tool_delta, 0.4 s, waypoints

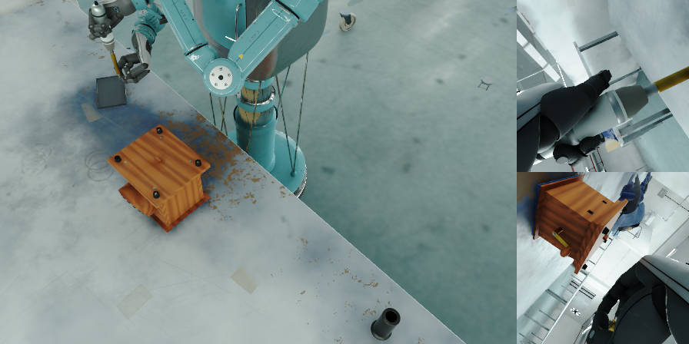R -380 812 917, -74 20 -64, 65 1 -76, 0, tips 18 40 106, 19 53 107, 7 44 67. L -391 663 874, -29 36 -88, 95 3 -30, 0, tips 66 -95 79, 21 -30 74, 5 -30 60. Base. Camera 1042, 1 80 59, 100 -1 0

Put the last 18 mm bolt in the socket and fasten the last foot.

R497501500494500499500t500502499i500499499m500500500 L500500500500501500500t498499500i501500493m501495496
